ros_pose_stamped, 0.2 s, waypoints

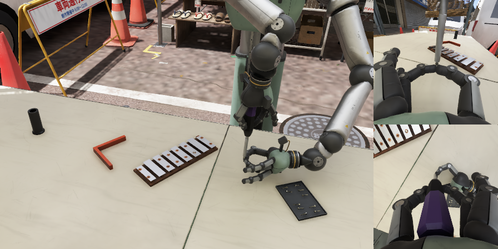R 586 45 218, -10 -8 -99, -67 75 0, 21, tips 0 -21 144, 23 77 145, 0 18 145, -23 78 145. L 588 39 75, 30 -96 0, -96 -30 1, 0, tips 0 8 128, 23 -78 145, 0 -5 131, -23 -77 145. Base. Camera 1496 111 808, -80 -24 -56, -29 96 1
right_pose: {position: {x: 0.5861, y: 0.0445, z: 0.2177}, orientation: {x: 0.355, y: -0.932, z: 0.022, w: 0.062}}
right_gripper: {position: 0.0211}
right_thumb: {thumb_x: 0.0000, thumb_y: -0.0208, thumb_z: 0.1441}
right_index: {index_x: 0.0230, index_y: 0.0774, index_z: 0.1448}
right_middle: {middle_x: 0.0000, middle_y: 0.0180, middle_z: 0.1453}
right_ring: {ring_x: -0.0230, ring_y: 0.0778, ring_z: 0.1454}
left_pose: {position: {x: 0.5875, y: 0.0386, z: 0.0753}, orientation: {x: 0.571, y: -0.419, z: 0.567, w: 0.420}}
left_gripper: {position: 0.0000}
left_thumb: {thumb_x: 0.0000, thumb_y: 0.0085, thumb_z: 0.1284}
left_index: {index_x: 0.0230, index_y: -0.0775, index_z: 0.1451}
left_middle: {middle_x: 0.0000, middle_y: -0.0052, middle_z: 0.1305}
left_ring: {ring_x: -0.0230, ring_y: -0.0773, ring_z: 0.1449}
base: {forward: 0.0000, left: 0.0000, turn_left: 0.000}

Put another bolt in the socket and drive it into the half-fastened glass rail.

right_pose: {position: {x: 0.5862, y: 0.0444, z: 0.2137}, orientation: {x: 0.360, y: -0.931, z: 0.022, w: 0.063}}
right_gripper: {position: 0.0063}
right_thumb: {thumb_x: 0.0000, thumb_y: 0.0028, thumb_z: 0.1333}
right_index: {index_x: 0.0230, index_y: 0.0775, index_z: 0.1447}
right_middle: {middle_x: 0.0000, middle_y: -0.0170, middle_z: 0.1253}
left_pose: {position: {x: 0.5875, y: 0.0385, z: 0.0753}, orientation: {x: 0.572, y: -0.419, z: 0.567, w: 0.420}}
left_thumb: {thumb_x: 0.0000, thumb_y: 0.0055, thumb_z: 0.1264}
left_index: {index_x: 0.0230, index_y: -0.0784, index_z: 0.1448}
left_middle: {middle_x: 0.0000, middle_y: -0.0007, middle_z: 0.1280}
left_ring: {ring_x: -0.0230, ring_y: -0.0782, ring_z: 0.1450}
